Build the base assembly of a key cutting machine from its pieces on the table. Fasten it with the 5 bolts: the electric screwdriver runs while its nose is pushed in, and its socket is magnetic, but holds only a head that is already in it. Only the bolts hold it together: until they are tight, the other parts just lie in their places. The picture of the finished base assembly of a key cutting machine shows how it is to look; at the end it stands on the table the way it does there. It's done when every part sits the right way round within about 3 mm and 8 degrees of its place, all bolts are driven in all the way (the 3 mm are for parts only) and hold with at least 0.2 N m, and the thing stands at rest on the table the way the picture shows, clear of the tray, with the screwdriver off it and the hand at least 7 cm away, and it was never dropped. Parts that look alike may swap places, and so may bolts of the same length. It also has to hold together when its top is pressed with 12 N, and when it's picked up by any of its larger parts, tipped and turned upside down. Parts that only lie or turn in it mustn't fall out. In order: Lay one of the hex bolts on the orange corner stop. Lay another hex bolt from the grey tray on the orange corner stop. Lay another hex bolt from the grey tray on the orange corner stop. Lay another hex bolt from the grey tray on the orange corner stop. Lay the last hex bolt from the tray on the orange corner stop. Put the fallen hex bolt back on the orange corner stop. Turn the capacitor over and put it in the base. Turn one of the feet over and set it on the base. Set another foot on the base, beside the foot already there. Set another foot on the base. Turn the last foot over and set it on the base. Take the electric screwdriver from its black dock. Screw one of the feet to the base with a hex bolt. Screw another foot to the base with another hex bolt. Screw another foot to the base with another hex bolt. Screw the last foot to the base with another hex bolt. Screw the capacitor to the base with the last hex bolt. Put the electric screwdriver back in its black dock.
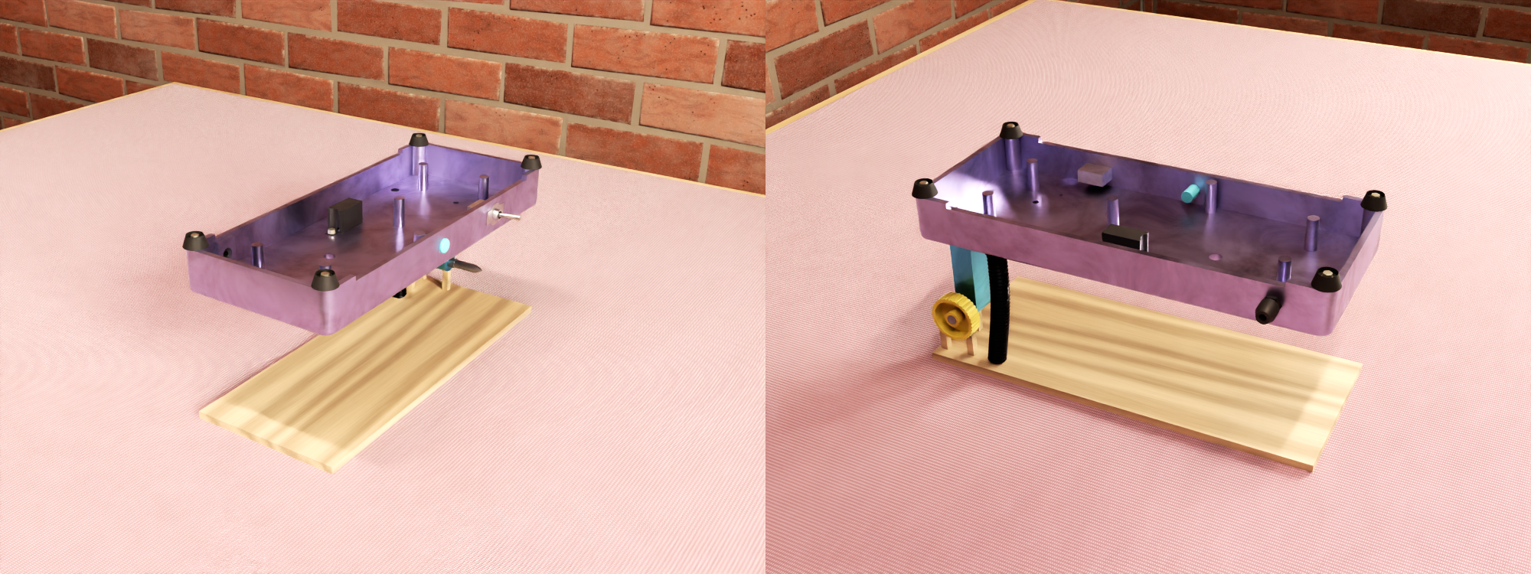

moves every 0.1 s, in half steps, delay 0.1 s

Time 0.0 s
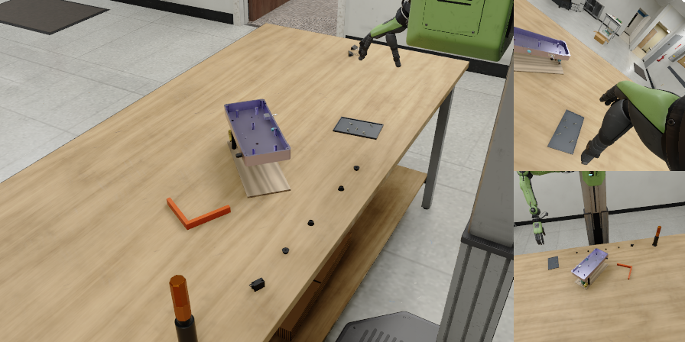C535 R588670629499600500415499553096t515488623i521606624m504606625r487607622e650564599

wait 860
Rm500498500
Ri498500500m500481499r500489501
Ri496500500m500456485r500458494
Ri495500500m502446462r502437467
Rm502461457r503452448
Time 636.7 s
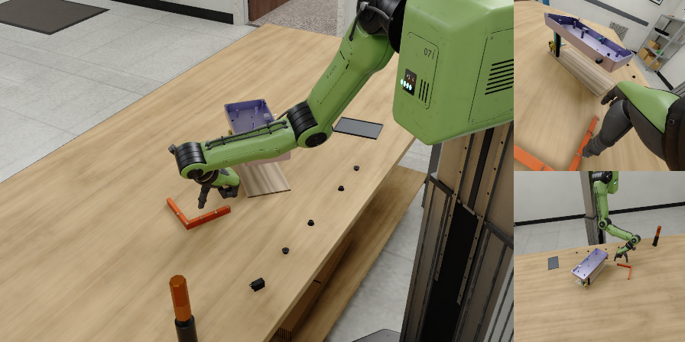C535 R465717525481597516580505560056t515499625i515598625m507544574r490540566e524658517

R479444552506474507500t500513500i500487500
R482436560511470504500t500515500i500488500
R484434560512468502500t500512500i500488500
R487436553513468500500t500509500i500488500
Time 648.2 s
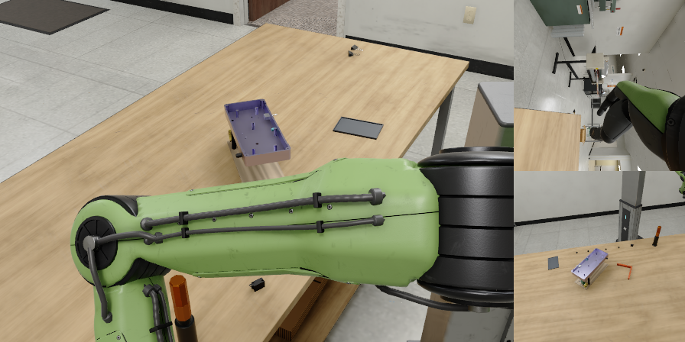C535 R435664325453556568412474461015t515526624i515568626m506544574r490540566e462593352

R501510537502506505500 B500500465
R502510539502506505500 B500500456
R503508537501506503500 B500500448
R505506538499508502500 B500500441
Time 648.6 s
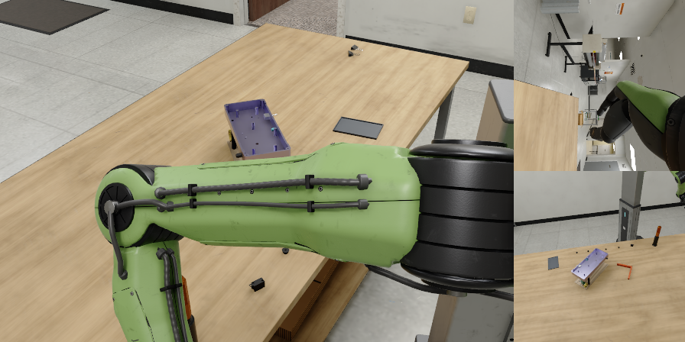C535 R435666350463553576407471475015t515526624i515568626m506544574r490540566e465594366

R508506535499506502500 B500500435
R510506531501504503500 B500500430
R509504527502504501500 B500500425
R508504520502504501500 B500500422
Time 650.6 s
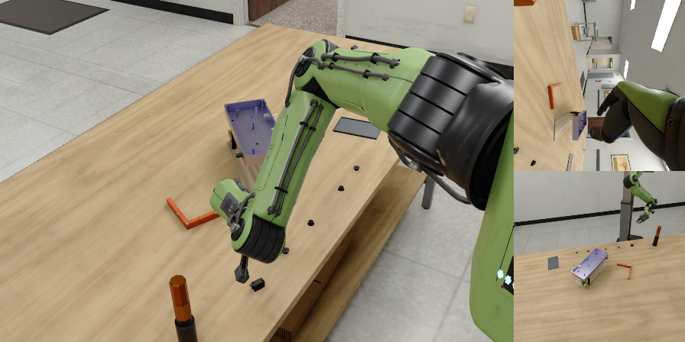C535 R487665454530554578418473550015t515526624i515568626m506544574r490540566e525594446

R490496492497498501500
R497498497
hold
hold
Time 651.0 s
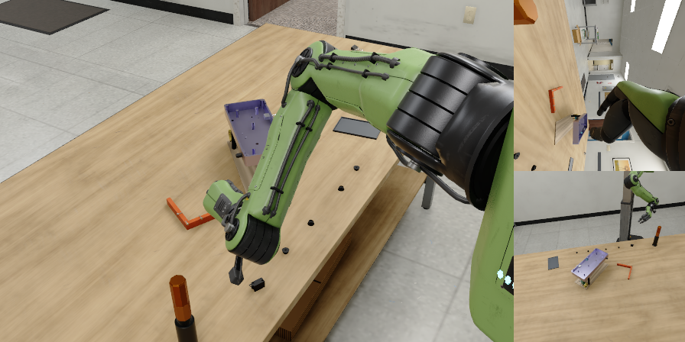C535 R485664452529555578417473549015t515526624i515568626m506544574r490540566e524594446

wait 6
R500502500
R500512500
R501526498e500528500
R501542498e498544499
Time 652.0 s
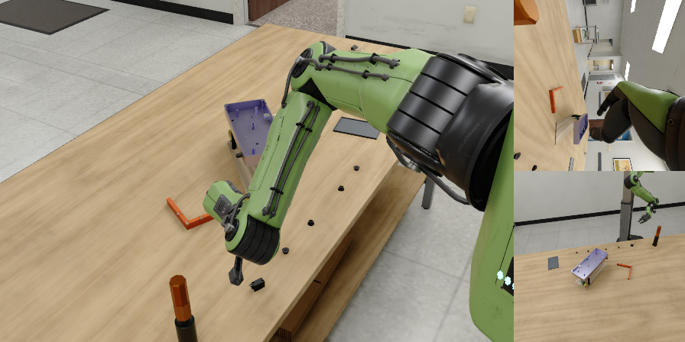C535 R485665452529556578417474549015t515526624i515568626m506544574r490540566e524595446

R498550499e498552499
R500550500e498552499
R501544498e497546501
R501530498e496534500
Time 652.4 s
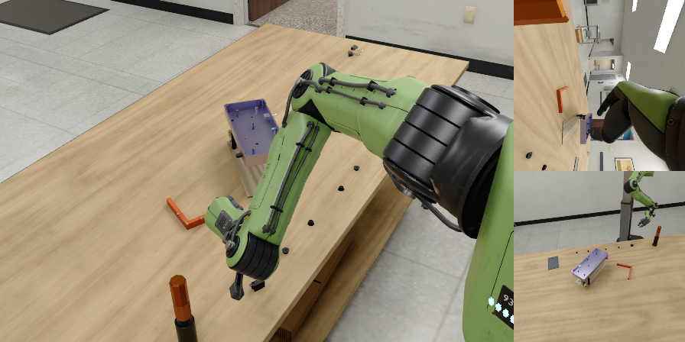C535 R485675452529556578417474550015t515526624i515568626m506544574r490540566e524605446

hold
hold
hold
hold
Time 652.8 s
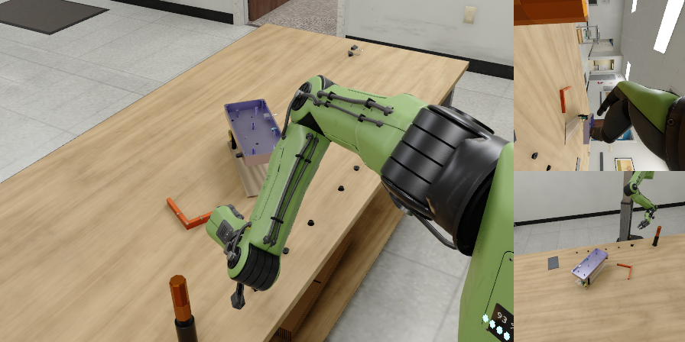C535 R485679452529555578417473549015t515526624i515568626m506544574r490540566e524609446

hold
hold
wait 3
R501506498497498497500
R502516494495494492500
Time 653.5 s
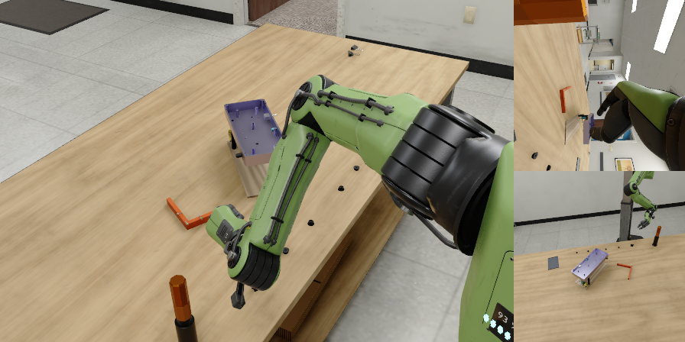C535 R485679452529556578417474549015t515526624i515568626m506544574r490540566e524609446

R500526494493492485500
R499536491491490479500
R496554499485496482500
R491572512483506487500
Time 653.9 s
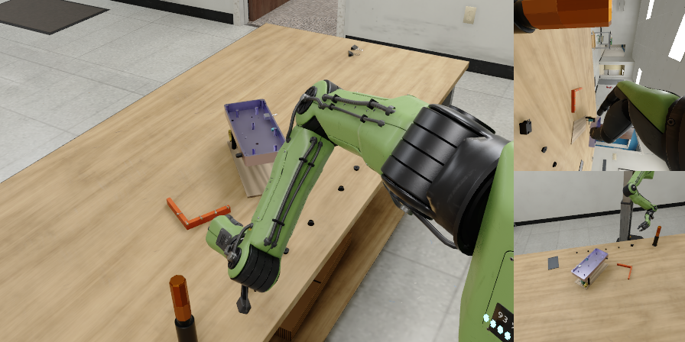C535 R485686451531557576412488546015t515526624i515568626m506544574r490540566e526611445

R490576522486518497500
R493570530490526505500
R501564526493530508500
R506560519493528508500
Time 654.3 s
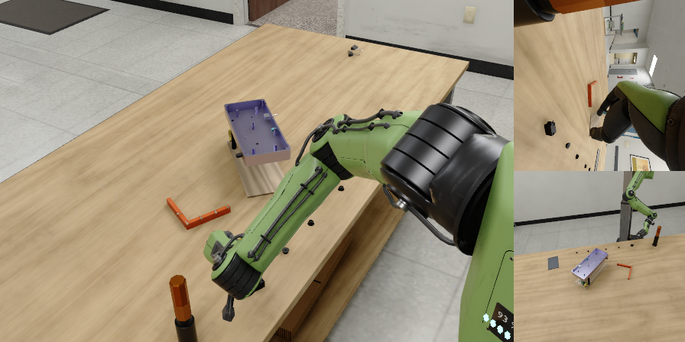C535 R484702455543563564420494560015t515526624i515568626m506544574r490540566e532625440

R509556510493526508500
R509550503493522506500
R511544500494518504500
R510538497495516502500
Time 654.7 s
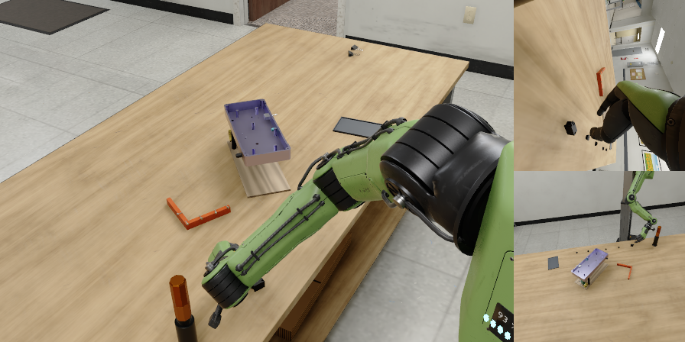C535 R486715457552569551433495574015t515526624i515568626m506544574r490540566e533636433

R506524496
R503508497499502502500
hold
R500500500
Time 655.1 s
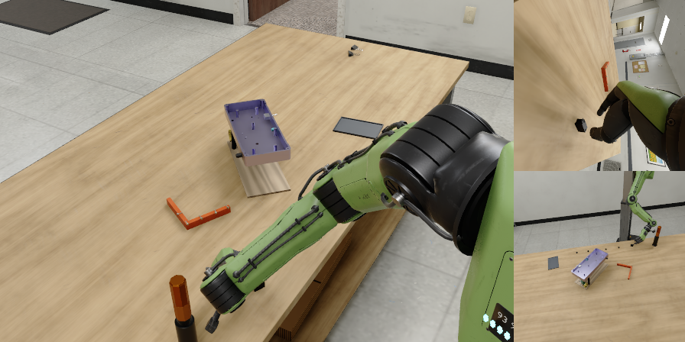C535 R487719456554570547438496578015t515526624i515568626m506544574r490540566e533640429

hold
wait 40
R502502501
R506512507501504498500
R514524514499506497500
